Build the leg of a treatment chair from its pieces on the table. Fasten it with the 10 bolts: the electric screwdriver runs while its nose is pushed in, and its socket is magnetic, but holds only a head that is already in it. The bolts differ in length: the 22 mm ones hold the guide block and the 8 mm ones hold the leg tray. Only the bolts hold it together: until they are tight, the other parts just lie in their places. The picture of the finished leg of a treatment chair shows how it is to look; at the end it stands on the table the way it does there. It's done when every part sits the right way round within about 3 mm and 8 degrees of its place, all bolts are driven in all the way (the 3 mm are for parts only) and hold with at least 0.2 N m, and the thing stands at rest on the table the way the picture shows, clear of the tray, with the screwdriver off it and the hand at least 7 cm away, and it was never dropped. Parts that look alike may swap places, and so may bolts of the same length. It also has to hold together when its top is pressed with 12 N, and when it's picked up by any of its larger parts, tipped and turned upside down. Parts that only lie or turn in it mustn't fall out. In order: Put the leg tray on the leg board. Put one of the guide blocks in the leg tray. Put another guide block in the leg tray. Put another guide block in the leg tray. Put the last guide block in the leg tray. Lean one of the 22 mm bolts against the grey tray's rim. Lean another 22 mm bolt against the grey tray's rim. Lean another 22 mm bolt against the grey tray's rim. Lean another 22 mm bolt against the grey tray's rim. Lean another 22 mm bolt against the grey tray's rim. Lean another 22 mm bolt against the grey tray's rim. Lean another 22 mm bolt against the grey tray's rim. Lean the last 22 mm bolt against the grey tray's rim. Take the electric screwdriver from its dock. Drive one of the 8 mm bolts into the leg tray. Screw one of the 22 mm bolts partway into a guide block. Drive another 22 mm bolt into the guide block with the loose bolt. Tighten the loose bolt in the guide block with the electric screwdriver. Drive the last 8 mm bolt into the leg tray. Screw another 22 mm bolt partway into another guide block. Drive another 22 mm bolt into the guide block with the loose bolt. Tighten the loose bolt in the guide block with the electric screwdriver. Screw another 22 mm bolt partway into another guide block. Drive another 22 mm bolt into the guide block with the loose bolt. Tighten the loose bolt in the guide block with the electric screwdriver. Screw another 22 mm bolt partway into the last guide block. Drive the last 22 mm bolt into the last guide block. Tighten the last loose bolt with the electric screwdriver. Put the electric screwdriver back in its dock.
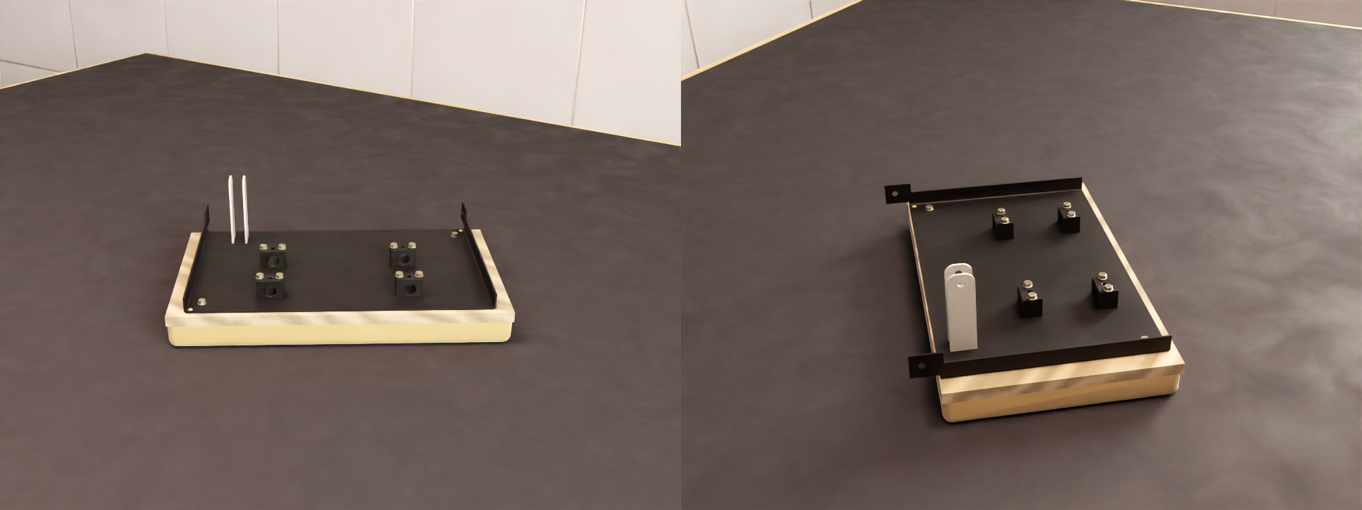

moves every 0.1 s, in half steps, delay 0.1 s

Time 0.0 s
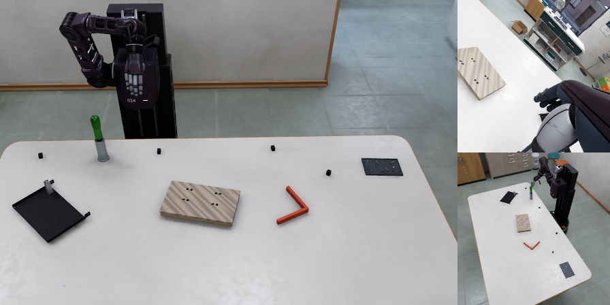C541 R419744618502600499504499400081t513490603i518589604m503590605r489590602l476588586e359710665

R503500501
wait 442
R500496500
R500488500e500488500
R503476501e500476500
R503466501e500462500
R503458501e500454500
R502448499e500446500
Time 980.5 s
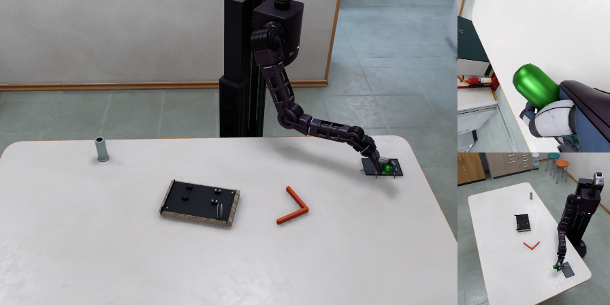C541 R664811583598503482487579440000t530554586i517531558m505529558r492526554l482525552e565790635

R517496504l500508487
R513498510m500511492e510494498
R502500512
R495500510
R492498507
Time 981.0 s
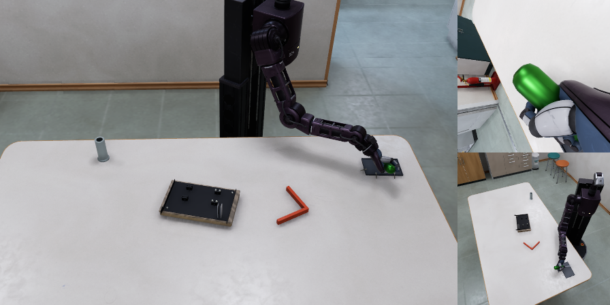C541 R667811584598503482487579440000t530554586i517531558m505529558r492526554l482525552e566789635

R491498505
R491498504
R493498503
R496496501
R502496499
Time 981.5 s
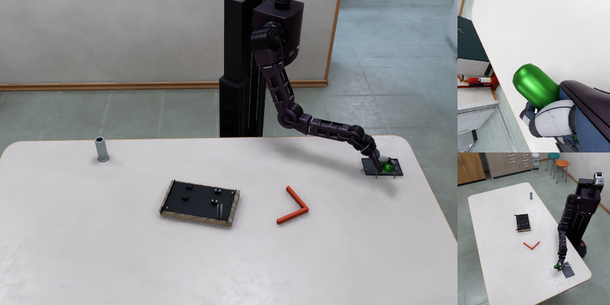C541 R665811585598503482487579440000t530554586i517531558m505529558r492526554l482525552e565790635

R502494495
R499492492
R495492491
R490494495
R485498499
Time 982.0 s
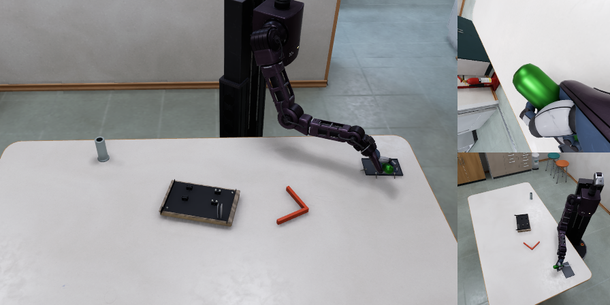C541 R665810583598503482487579440000t530554586i517531558m505529558r492526554l482525552e565790634

Rl501508487
hold
Rr499510493
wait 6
Rm499511493
hold
hold
hold
hold
hold
Rl500508487
R500500504
R501504508
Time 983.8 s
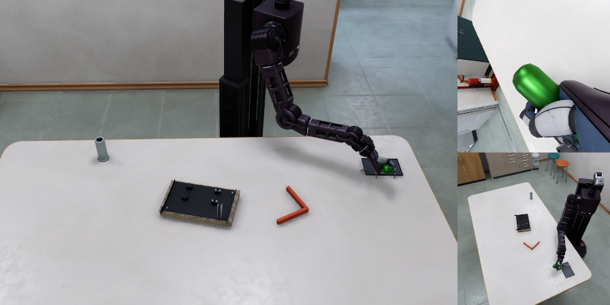C541 R663811582598503482487579440000t530554586i517531558m504529558r493526554l482525552e563790634

R501504513
R501502513
R499500509m500511492r498510492
R498500507
hold
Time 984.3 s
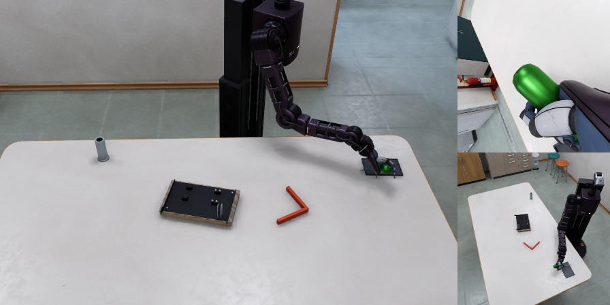C541 R663812584598503482487579440000t530554586i517531558m504529558r492526554l482525552e563791635

R500498504
R501498504
R501500504
Rr499510492
R500500504
